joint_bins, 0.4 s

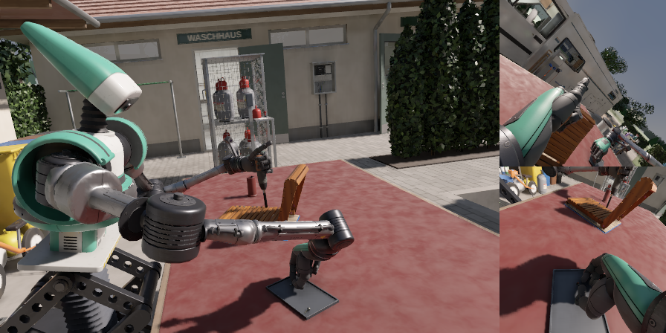R joints 87 44 -91 64 127 -78 -70, 529 -208 5, -31 2 -95, 6 100 0, 0, tips 18 36 106, 19 58 108, 6 44 74, -10 40 66, -21 39 59. L joints 19 37 5 101 122 -50 11, 542 204 226, -1 -100 3, -98 1 -17, 0, tips 65 -95 79, 22 -34 68, 5 -39 74, -11 -35 73, -28 -42 74. Torso joints 181. Base. Camera 361 -936 481, 11 97 -22, 99 -14 -9

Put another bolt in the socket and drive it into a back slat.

128 128 128 128 128 128 128 0 128 128 128 128 128 128 128 128 128 128 128 128 128 128 128 128 128 128 128 128 128 128 1 128 128 128 128 128 128 128 128 128 128 128 128 128 128 128 128 128 128 128
